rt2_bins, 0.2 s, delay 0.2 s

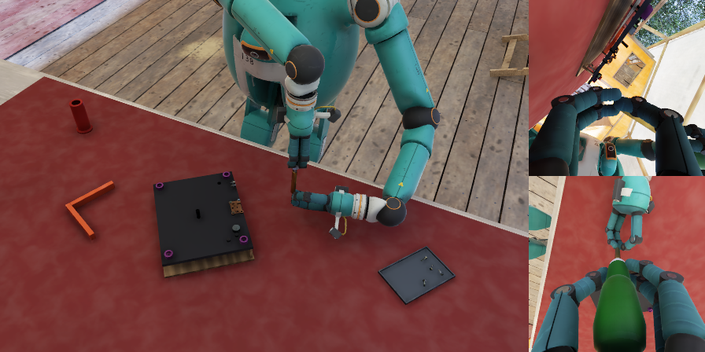R 431 220 221, -1 -3 -100, 86 51 -3, 19, tips 0 -18 145, 12 19 146, -12 16 146. L 434 219 92, 26 -96 0, 57 16 80, 0, tips 0 4 128, 12 -3 130, -12 -3 130. Base. Camera 1147 494 918, -64 -31 -70, -44 90 1

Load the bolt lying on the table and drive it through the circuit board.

0 128 128 129 128 128 128 248 128 128 128 128 128 128 128 128 128 128 128 128 128 128 128 255 128 128 128 128 128 128 128 128 128 128 128 128
